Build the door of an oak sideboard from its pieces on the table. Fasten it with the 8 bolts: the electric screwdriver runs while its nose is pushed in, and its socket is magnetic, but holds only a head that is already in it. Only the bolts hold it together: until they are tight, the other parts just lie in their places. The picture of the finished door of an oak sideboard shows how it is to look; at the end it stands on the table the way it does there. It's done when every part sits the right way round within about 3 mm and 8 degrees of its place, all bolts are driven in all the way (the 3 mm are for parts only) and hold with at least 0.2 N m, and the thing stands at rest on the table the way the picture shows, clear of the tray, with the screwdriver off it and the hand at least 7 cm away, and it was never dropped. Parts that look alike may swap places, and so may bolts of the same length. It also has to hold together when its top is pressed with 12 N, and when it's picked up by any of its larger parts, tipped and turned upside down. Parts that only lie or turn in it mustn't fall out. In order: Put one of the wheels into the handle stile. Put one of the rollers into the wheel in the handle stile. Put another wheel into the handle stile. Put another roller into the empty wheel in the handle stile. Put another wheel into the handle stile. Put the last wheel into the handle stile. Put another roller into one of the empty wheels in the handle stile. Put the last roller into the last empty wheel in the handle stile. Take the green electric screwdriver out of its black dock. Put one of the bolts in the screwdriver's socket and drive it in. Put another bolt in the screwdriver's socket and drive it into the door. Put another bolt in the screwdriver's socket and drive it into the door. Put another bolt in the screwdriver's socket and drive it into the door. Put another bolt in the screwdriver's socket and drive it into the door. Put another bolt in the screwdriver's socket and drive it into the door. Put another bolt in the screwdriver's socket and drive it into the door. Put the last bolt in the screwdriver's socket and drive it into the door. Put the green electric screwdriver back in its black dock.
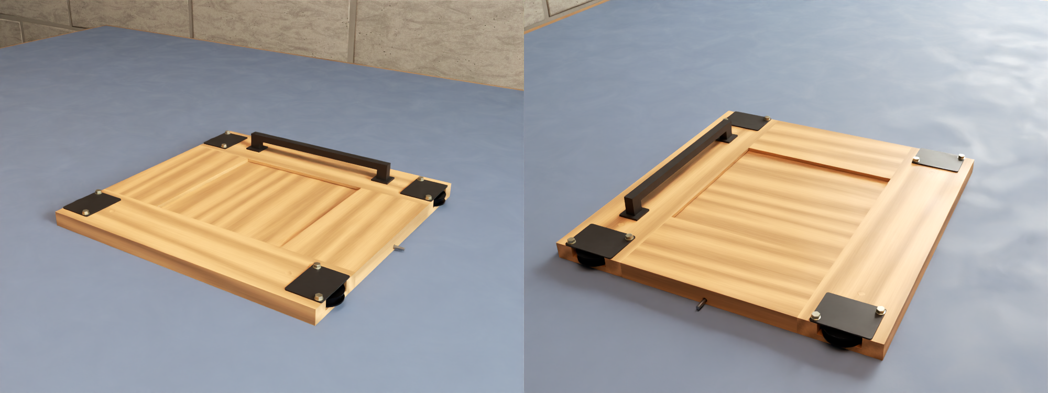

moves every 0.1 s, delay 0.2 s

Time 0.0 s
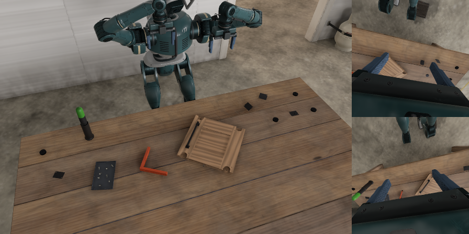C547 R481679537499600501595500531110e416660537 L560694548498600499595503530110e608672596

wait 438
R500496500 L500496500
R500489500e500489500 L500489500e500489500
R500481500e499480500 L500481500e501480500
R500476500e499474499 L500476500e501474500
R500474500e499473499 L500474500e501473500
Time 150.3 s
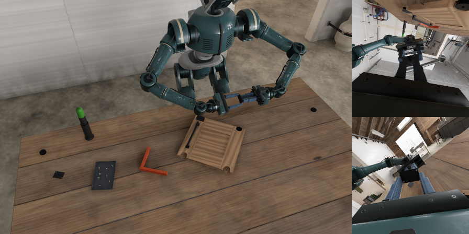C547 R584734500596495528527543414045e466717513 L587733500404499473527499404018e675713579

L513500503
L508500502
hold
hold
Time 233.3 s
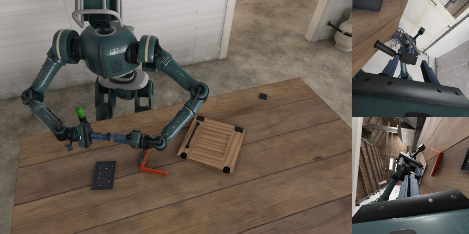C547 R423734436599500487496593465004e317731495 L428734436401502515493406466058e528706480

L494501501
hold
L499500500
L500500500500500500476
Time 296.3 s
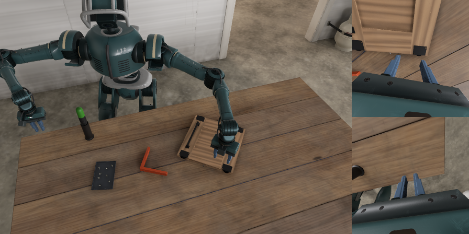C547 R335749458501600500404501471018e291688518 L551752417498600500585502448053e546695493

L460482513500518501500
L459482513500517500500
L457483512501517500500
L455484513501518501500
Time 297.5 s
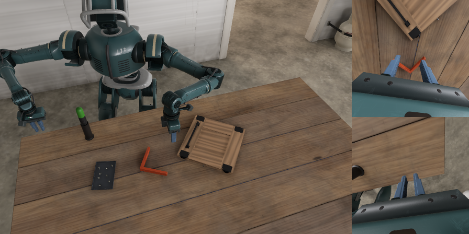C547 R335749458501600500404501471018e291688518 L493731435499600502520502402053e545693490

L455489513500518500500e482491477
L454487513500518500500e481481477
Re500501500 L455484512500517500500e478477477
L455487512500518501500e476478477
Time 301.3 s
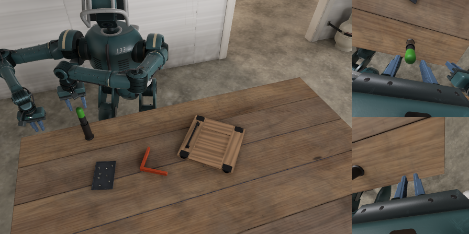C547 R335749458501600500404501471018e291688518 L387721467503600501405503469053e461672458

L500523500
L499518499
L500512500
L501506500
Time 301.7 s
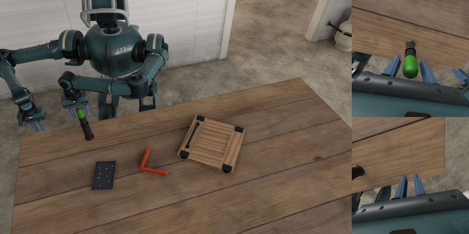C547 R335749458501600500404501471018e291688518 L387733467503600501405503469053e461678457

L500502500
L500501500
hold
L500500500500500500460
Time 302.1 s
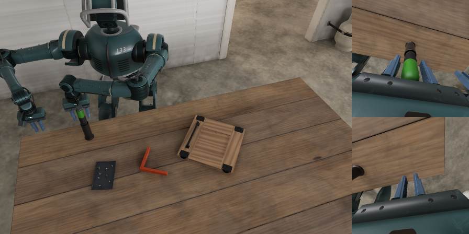C547 R335749458501600500404501471018e291688518 L387737466503600501405503469053e461679457

L500500500500500500460
L500500500500500500460
L500499500500500500461
hold
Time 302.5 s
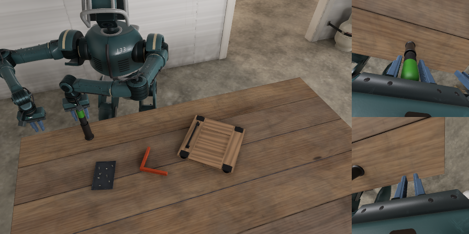C547 R335749458501600500404501471018e291688518 L387737466503600501405503469039e461680457

hold
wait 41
L500498500
L499494500
L499488501
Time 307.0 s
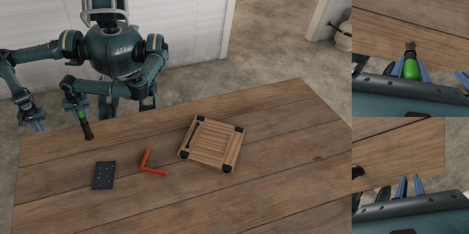C547 R335749458501600500404501471018e291688518 L387737466503600501405503469032e461679457

L500480501
L501473501
L501466501
L500461501
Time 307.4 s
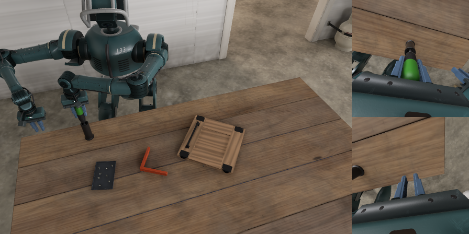C547 R335749458501600500404501471018e291688518 L387731467503600501405503469032e461677457

L500460501
L500463500
L500466499
L500472498
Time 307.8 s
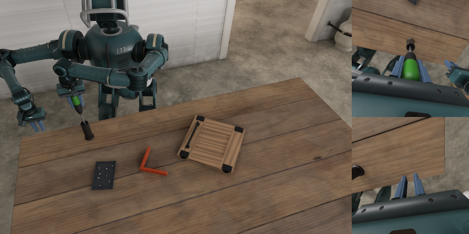C547 R335749458501600500404501471018e291688518 L387714467503600501405503469032e461669458

L500481499
L500488500e499491503
hold
hold
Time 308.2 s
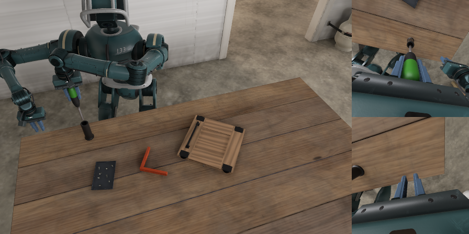C547 R335749458501600500404501471018e291688518 L387704467503600501405503469032e460663460

hold
L500499500
hold
B500500502
B502500513
B505500530
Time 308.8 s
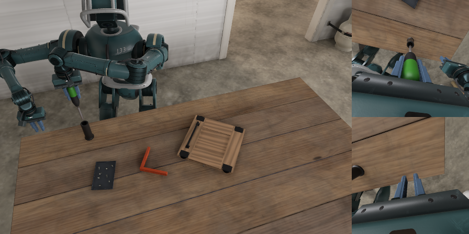C547 R335749458501600500404501471018e291688518 L387703467503600501405503469032e460661460

B507500544
B508500550
B507499546
B505499532
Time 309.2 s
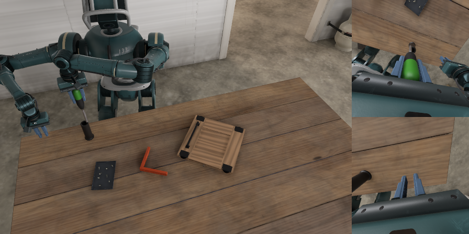C547 R347749445501600500409501459018e295688500 L397703460503600502409503458032e471661463

hold
L499499501
hold
hold
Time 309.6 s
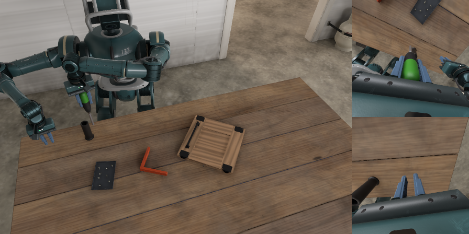C547 R352749440501600500411501454018e298688491 L402703457502600502412503453032e475661464

hold
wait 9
R501499500500500500492 L501498500
R504497498 L505496501500502500500
R509495495 L511493501500504500500
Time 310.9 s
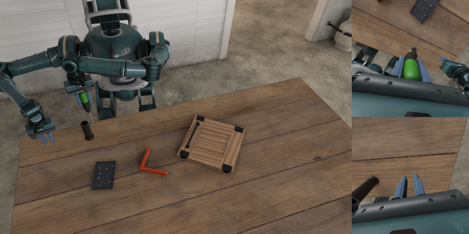C547 R352749440501600500411501455018e298688491 L402703457503600502412503453032e475661464

R517493492500501500500 L521490502500507500500e521488503
R525493489500502500500 L531489503500510500500
R532494485500502500500 L538489504500513500500
R537497482500502500500 L543490504500515500500e541491508
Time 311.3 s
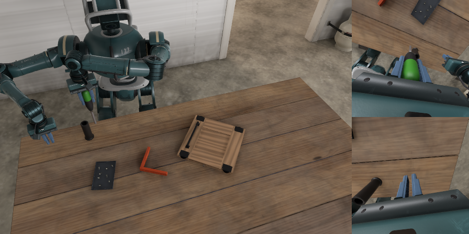C547 R356747438501600500411501455009e300688488 L407701458503600502409503459032e480659465

R539500480500503500500 L546493505500515499500e545489513
R538502479 L548496506500515499500
R537504478500502500500 L548500505501515500500e546505513
R538505479500502500500 L548503505501515500500e546500518
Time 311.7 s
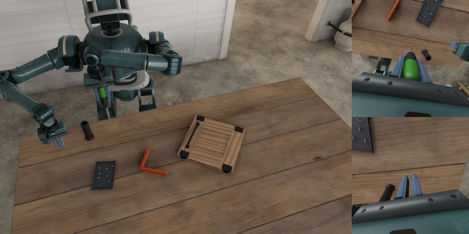C547 R374746429501600500409501459009e314690470 L428697460503600500402503482032e503656470

R539507479499502500500 L548505505500515499500
R540508479499502500500 L545507505500515499500
R539510479500503500500 L538510504501513500500
R538511479 L530510502500511500500
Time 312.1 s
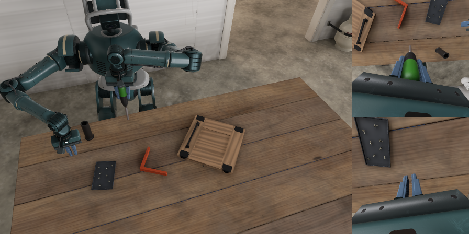C547 R389748420501600500408501461009e325690461 L447698462503600500400503503032e519658476

R538513481499502500500 L521507501500508500500
R538515483499502500500 L512504500500504499500
R538517484499502500500 L505502500500502499500
R535518485499502500500
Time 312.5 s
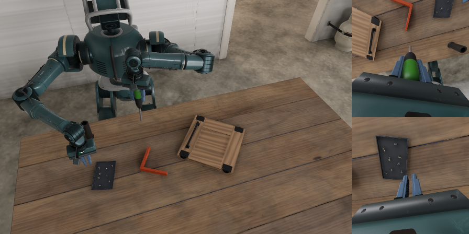C547 R406753411500600500407500464009e343693453 L461702463503600500402503519032e531664482

R529518487499502500500
R522517489499502499500
R514513492
R508508495
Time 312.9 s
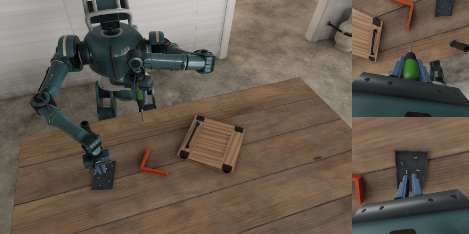C547 R423761404500600500405500468009e364698450 L463703463504600500402504521032e531665482

R503504498500500500500
R500501499
hold
hold
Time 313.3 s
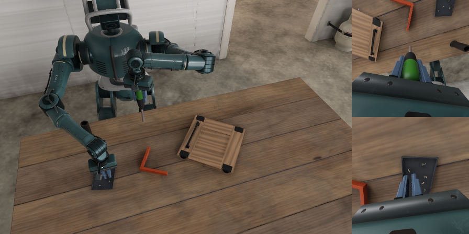C547 R426764403500600500405500469009e368699450 L463703463504600500402504521032e531665482

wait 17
R500501500
R500504500500499500500
R501507500500498500500
R501509500500497500500
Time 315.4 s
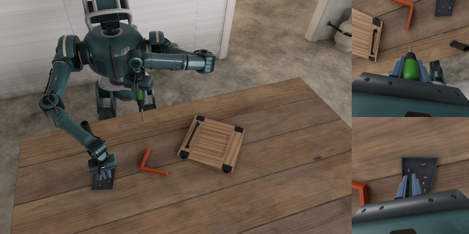C547 R426765402500600500405500468009e368699450 L463703463504600500402504521032e531665482

R501510500500497500500
R500509500
R500507500500499500500
R500504500
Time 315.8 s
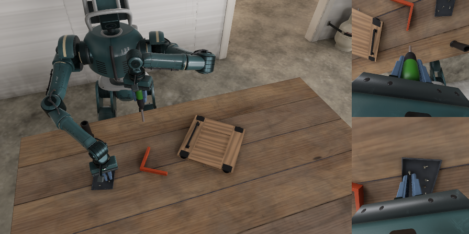C547 R426769403500600500406500465009e369701450 L463703463504600500402504521032e531665482

R500503500
hold
hold
hold
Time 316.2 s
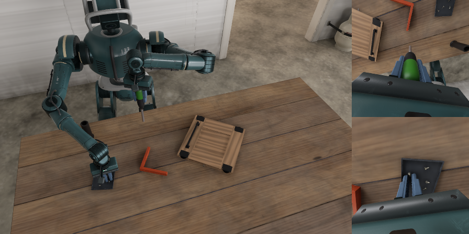C547 R426771403500600500407500464009e370702451 L463703463504600500402504521032e531665482

R500500499500500500491
hold
hold
hold
hold
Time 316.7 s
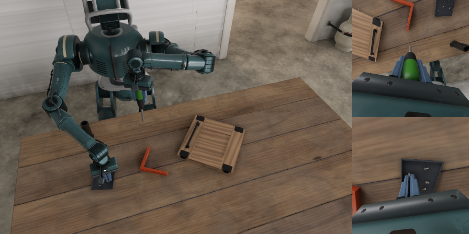C547 R426771402500600500407500464002e370702451 L463703463504600500402504521032e531665482

hold
hold
hold
hold
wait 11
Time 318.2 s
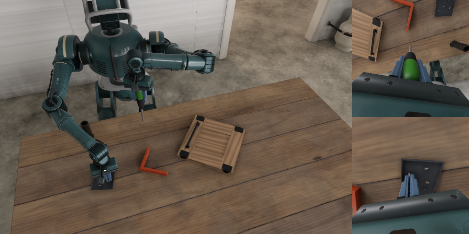C547 R426771402500600500407500464002e370702451 L463703463504600500402504521032e531665482

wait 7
R500498501 L499498497501500502500
R500495501 L497497492502500504500
R500491501499499499500 L493498485503500508500
R499488503499497498500 L488500478504500511500
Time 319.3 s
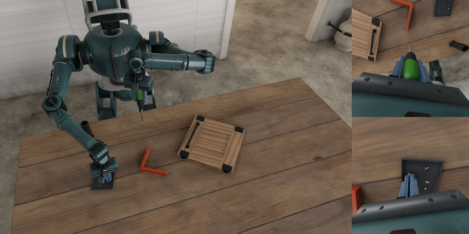C547 R426770403500600500407500464002e370702451 L462703462502600501402502521032e532665482

R498485506498495496500 L484505472506500513500
R497484510497492494500 L481511468507500516500e493517491
R496486513496489493500e468495502 L481516468507500517500
R496488517495488492500 L482520468507500517500
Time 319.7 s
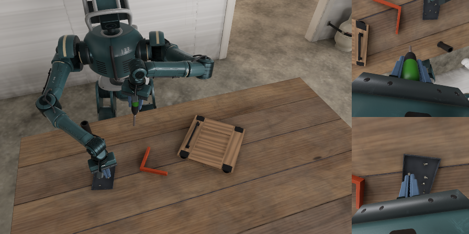C547 R426764405505600497409503459002e364700450 L456704452484598509404483521032e530670480

R496490519494488491500 L482524468507499517500
R496493521494487491500 L482527469507499517500
R496492522494487491500 L484527474506500515500
R496493523493487492500 L487525480505500512500
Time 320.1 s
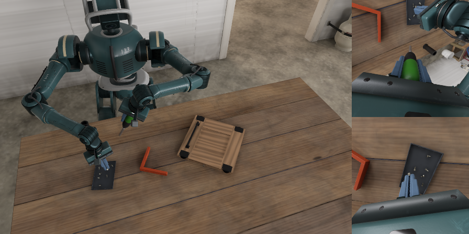C547 R423759412519598490419510442002e349699452 L448714438460589520412456516032e526680475

R495494522492487492500 L490520487504500509500
R495495521492487492500 L494513493502500506500
R496495520492488492500 L497505497501500503500
R496496521491488492500 L500501499
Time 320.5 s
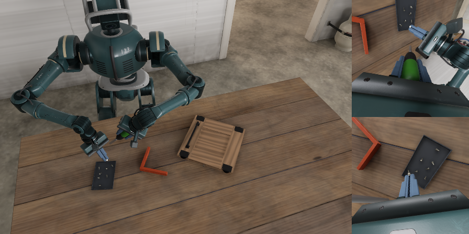C547 R421756424535592484436511424002e332700459 L442725430445579526421440513032e521691472

R496498521490488493500
R496499521490489493500
R497501519492490494500
R498502516493492495500
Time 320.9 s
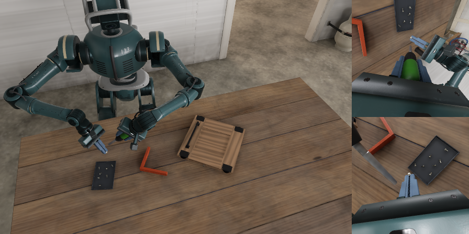C547 R419755432547586479449506414002e323701464 L442725430444579527421440513032e521692472

R498502512494495496500
R498501508496496498500
hold
hold
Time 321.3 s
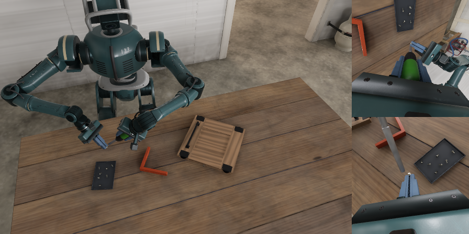C547 R417756438555580475460500408002e316703471 L442725430444579527421440512032e521692472

hold
R500500500
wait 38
L499499500
L498500499
L497502497
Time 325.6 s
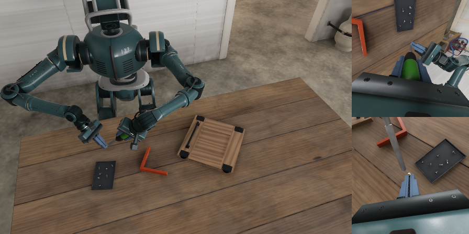C547 R417756439555580476460500408002e316703471 L442725430444579527421440512032e521692472

L496504497
L496504498
L496503500
L497502501
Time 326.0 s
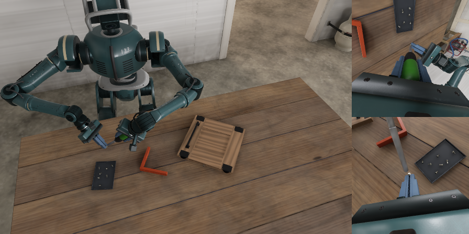C547 R417756439555580476460500408002e316703471 L441726429444579527421440512032e519692471

L498502501
L498502500
L498501500
hold
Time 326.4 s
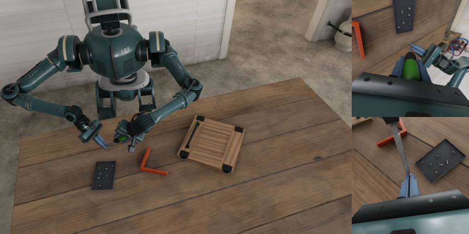C547 R417756439555580476460500408002e316703471 L440728429444579527421440512032e519693471

R501498500
hold
hold
L499501500
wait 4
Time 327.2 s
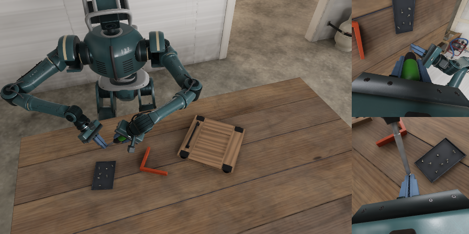C547 R417756439555580476460500408002e316703471 L440728429444579527421440512032e518693470

hold
L498500500
L498499499
L498499499498502501500
L498499500497503502500
L498499500500499501500
L499499500504494499500
